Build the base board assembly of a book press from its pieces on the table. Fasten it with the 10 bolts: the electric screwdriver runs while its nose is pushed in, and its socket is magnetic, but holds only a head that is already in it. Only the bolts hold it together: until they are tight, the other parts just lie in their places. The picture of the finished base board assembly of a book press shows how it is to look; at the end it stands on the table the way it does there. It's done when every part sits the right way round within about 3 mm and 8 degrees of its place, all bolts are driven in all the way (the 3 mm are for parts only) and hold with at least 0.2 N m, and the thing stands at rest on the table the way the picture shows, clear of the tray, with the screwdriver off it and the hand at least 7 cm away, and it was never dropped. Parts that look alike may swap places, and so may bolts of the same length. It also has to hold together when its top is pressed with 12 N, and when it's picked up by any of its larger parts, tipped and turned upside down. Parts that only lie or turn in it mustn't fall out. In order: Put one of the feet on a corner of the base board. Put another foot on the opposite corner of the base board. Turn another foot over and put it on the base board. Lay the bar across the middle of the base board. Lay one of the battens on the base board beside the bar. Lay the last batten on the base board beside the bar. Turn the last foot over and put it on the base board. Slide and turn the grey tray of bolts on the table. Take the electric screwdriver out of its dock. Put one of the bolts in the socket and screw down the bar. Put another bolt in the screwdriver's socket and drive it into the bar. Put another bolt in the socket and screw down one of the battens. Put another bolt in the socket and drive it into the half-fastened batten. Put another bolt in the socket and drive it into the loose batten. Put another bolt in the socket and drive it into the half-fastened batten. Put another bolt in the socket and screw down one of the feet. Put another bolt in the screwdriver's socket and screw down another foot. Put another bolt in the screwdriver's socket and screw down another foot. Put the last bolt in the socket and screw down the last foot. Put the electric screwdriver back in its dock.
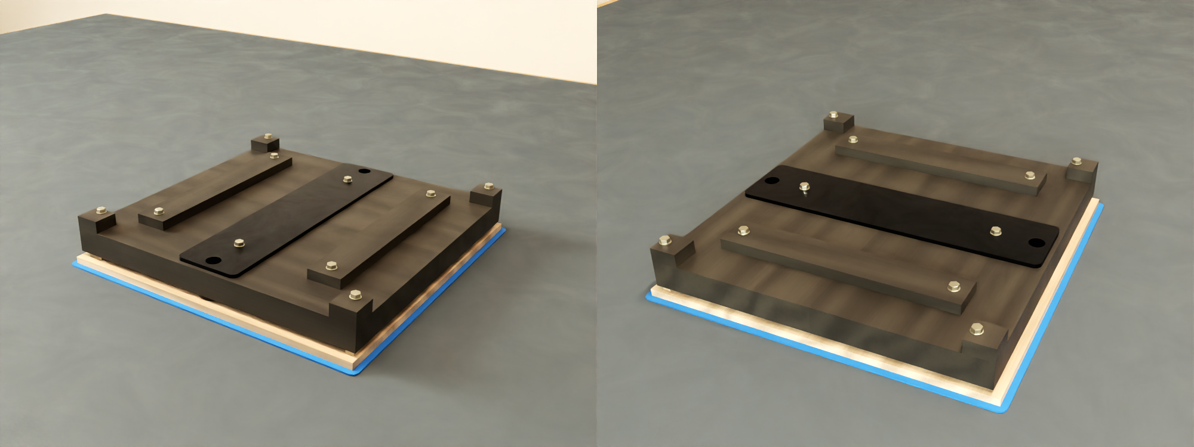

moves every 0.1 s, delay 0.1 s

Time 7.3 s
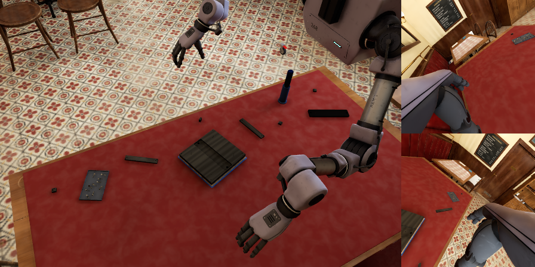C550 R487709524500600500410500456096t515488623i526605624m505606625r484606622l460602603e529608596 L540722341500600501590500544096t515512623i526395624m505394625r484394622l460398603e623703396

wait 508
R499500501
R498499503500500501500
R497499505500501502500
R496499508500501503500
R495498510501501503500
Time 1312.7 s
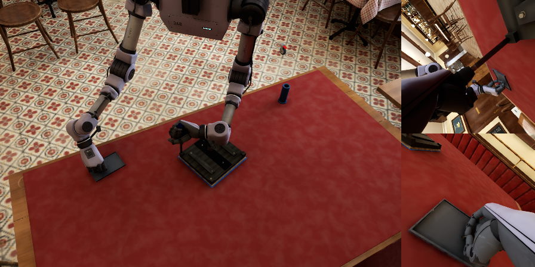C550 R385802447499600500558500418000t513541607i521551609m505544571r489540563l473538557e411726528 L464758453416505445554490416000t534436603i521461566m505462567r489467562l474469559e543736530

R500500501t504508496i499492494m500500497r500500497l500500498 Li498493493m503492490r502492493l500490489
R500498501t504505498i500494497m500500497r500501498l500501498 Li498494493m503492489r502492493l500490489
R500497501t504502500i500498499m500500499r500501500 Li498494493m503492489r502492492l500490489
Rm500500502r500501502l500501501 Li498494492m503492489r502492492l500490489
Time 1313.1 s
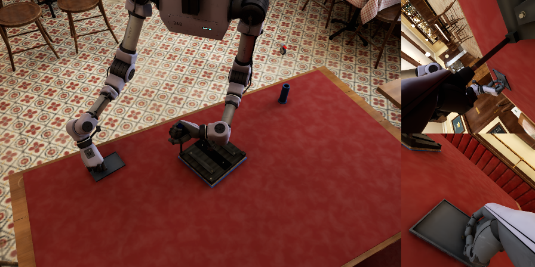C550 R385802447499600500558500418000t514541607i521551609m505544568r489540560l473538555e411726528 L464758453416505445554490416000t534436603i521461566m505462567r489467562l474469559e543736531

Rt503502499r500500502 Li498494492m503492489r502491493l500490489
Ri500497498m500500502r500500502l500500502 Li498494493m503492489r502491493l500490489
Rm500500502 Li498493493m503492490r502491493l500490489
Li498493493m503492490r502491493l500490489
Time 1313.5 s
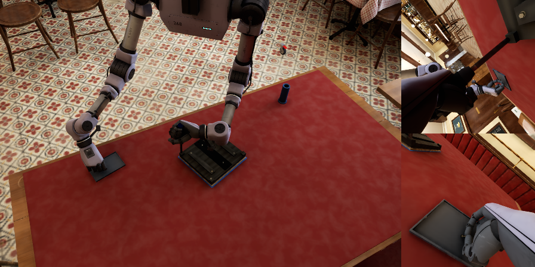C550 R385801447499600500558500418000t516540608i521551609m505544569r489541561l473539556e411726529 L464758453416505445554490416000t534436603i521461566m505462567r489467562l474469559e543736530

Li498494493m503492489r502491493l500490489
Li498494492m503492489r502492493l500490489
Li498494492m503492489r502492493l500490489
Li498494492m503492489r502492492l500490489
Li498494493m503492489r502491493l500490489
R501498501 L501502501i498493493m503492489r502491493l500490489
R500495501 L501498502i498493493m503492490r502491493l500490489
R500492501 L501495502i498494493m503492489r502492493l500490489
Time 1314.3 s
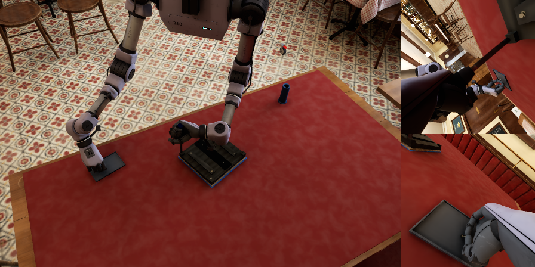C550 R385801447499600500558500418000t516540608i521551609m505544571r489541562l473539556e411726529 L464758453416505445554490416000t534436603i521461566m505462567r489467562l474469559e543736530

R500489500 L501493501i498494492m503492489r502492493l500490489
R501484500 L501489500i498494492m503492489r502492492l500490489
R501479499 L501486500i498494493m503492489r502492492l500490489
R504472498501501496500 L500481498499501502500i498493493m503492490r502491493l500490489
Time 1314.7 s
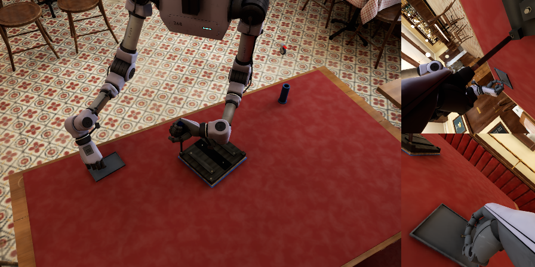C550 R385796447499600500558500418000t516540608i521551609m505544571r489541562l473539556e410727531 L465754453416503446554489416000t534436603i521461566m505462566r489467562l474469559e543736531

R510467496503503492500 L500477496498502504500i498493493m503492490r502491493l500490489
R521468491505507485500 L500472492496502507500i498493493m503492490r502491493l500490489
R532473487507511478500 L500468490494503510500i498494493m503492489r502491493l500490489
R539478486508513474500 L500466488493504512500i498494493m503492489r502491493l500490489
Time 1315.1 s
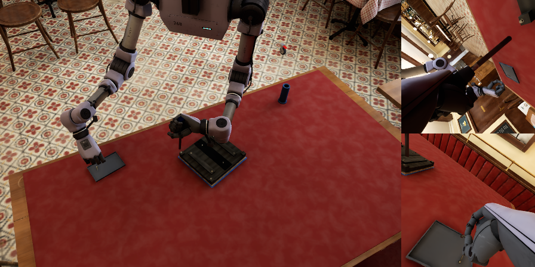C550 R390783446511599503553497415000t516540608i521551609m505544571r489541562l473539556e409727532 L465744452415496447553489416000t534436603i521461566m505462567r489467562l474469559e543736530

R541481486509513472500t501502499 L500466487493505513500i498494493m503492489r502492493l500490489
R541483486509513472500 L500466487493505513500i498494493m503492490r502492492l500490489
R541483485509513472500 L500465487493505513500i498494493m503492490r502492492l500490489
R542483486509513472500 L500466488493504513500i498494493m503492489r502491493l500490489
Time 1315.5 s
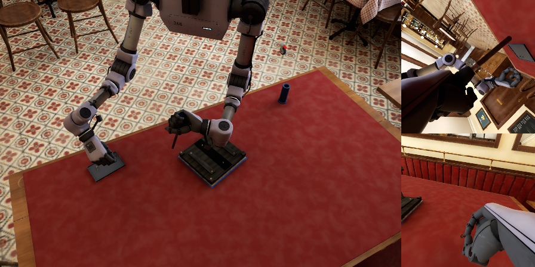C550 R410773440550586509532491406000t516540608i521551609m505544571r489541562l473539556e412726529 L465728447414475455549490413000t534436603i521461566m505462567r489467562l474469559e541736521

R543483486509513471500t501503499i500496498 L499465487493504514500i498494493m503492489r502491493l500490489
R543484487509513472500 L499467487493504513500i498494493m503492490r502491493l500490489
R542484488509514473500 L499469489494504511500i498494493m503492490r502491493l500490489
R539485490508512475500 L500473491495503510500i498494493m503492489r502491493l500490489
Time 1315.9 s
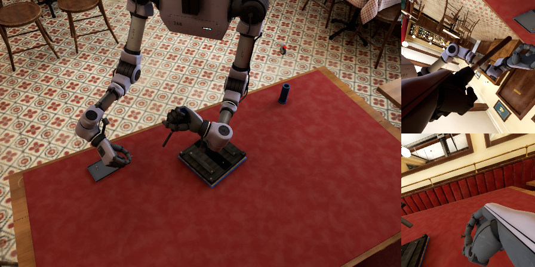C550 R429765433582556506510496401000t516540608i521551609m505544571r489541562l473539556e418728528 L465713442419453464545490411000t534436603i521461566m505462567r489467562l474469559e537735512

R534488492507510478500 L500479493496503508500i498494493m503492489r502492493l500490489
R526491493505508483500 L499484494497502506500i498494493m503492489r502492493l500490489
R518494495503506489500 L499489496498501504500i498494493m503492490r502492492l500490489
R509496498502503494500 L500494498i498494493m503492490r502492492l500490489
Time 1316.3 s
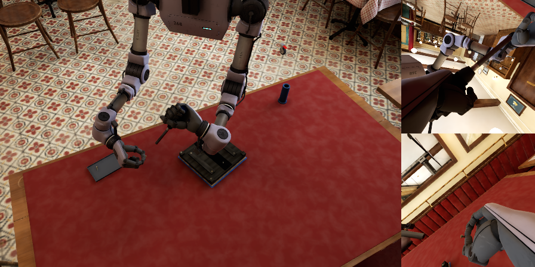C550 R445758429596527496495506400000t516540608i521551609m505544571r489541562l473539556e427731531 L465703438424441471542489410000t534436603i521461566m505462566r489467562l474469559e533733505

R503499499 Li498494493m503492490r502491493l500490489
L499499500500500500500i498494493m503492489r502491493l500490489
Li498494493m503492489r502491493l500490489
L500500500i498494493m503492489r502491493l500490489
